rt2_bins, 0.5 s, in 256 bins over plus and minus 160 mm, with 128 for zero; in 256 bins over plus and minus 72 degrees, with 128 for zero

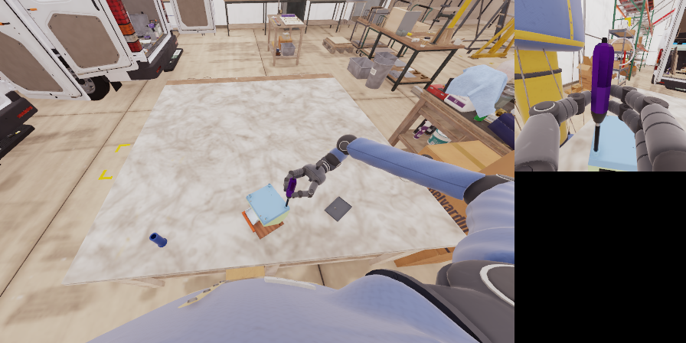R 509 -181 338, -54 84 -6, 84 54 1, 23, tips 0 -24 176, 15 22 178, -15 22 178. Base. Head -4 51. Camera 131 -13 953, 62 -4 -78, -7 -100 0

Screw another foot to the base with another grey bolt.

0 128 128 127 128 128 128 240 128 128 128 128 128 128 128 128 128 128 128 128 128 128
